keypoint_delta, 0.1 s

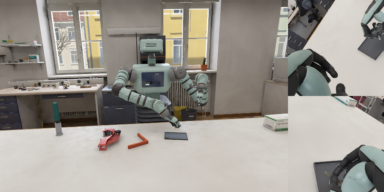R 206 468 1070, 32 91 26, 63 0 -77, 0, tips 15 33 90, 16 45 91, 5 37 55. L 374 338 1140, 0 100 0, 29 0 96, 7, tips 15 -25 91, 15 -54 92, 5 -36 62. Base. Camera 515, -1 22 98, 100 3 0

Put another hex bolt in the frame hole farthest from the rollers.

R500498499497499505503499498t500502499i500497498m500500501 L500500500t500500500m500500499
